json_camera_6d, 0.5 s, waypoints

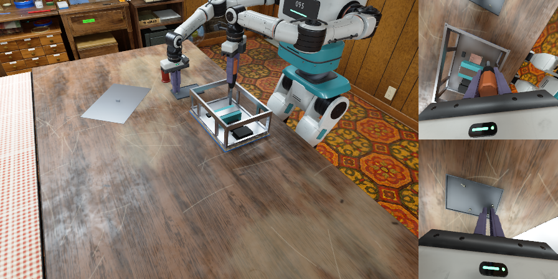R -166 -252 1447, -3 72 69, -84 35 -41, 9. L 97 -263 1225, -1 76 65, 51 -56 65, 34. Base. Camera 1522, 0 -76 -65
{"right": {"position": [-0.166, -0.252, 1.447], "rotation": [0.542, 0.594, -0.594, -0.840, 0.354, -0.412], "gripper": 0.009}, "left": {"position": [0.097, -0.263, 1.225], "rotation": [-0.858, -0.340, 0.386, 0.514, -0.558, 0.651], "gripper": 0.034}, "base": [0.000, 0.000, 0.000]}

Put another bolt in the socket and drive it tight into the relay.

{"right": {"position": [-0.166, -0.251, 1.448], "rotation": [0.542, 0.595, -0.594, -0.840, 0.353, -0.412], "gripper": 0.010}, "left": {"position": [0.098, -0.258, 1.227], "rotation": [-0.858, -0.339, 0.386, 0.514, -0.559, 0.651], "gripper": 0.024}, "base": [0.000, 0.000, 0.000]}
